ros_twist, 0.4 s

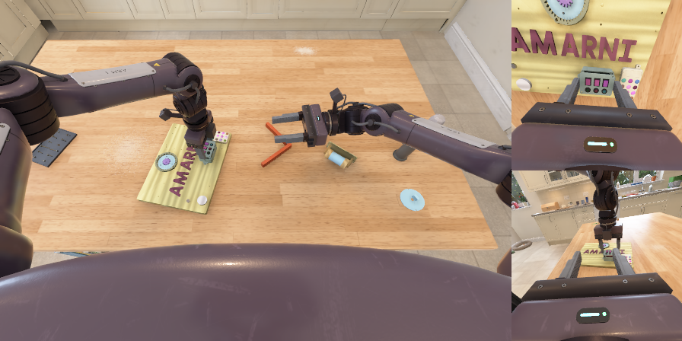R 510 -61 193, -7 99 -10, 100 6 -7, 59. L 542 164 61, 0 1 -100, 98 -20 0, 63. Base. Head 0 62. Camera 121 -1 692, 47 0 -89, 0 -100 0

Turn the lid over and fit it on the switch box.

right_twist: {linear: {x: 0.000, y: 0.000, z: 0.000}, angular: {x: 0.00, y: 0.00, z: 0.00}}
right_gripper: {position: 0.059}
left_twist: {linear: {x: 0.000, y: 0.002, z: -0.013}, angular: {x: 0.00, y: 0.00, z: 0.00}}
left_gripper: {position: 0.053}
cmd_vel: {linear: {x: 0.000, y: 0.000}, angular: {z: 0.000}}
head: {pan: 0.00, tilt: 0.00}
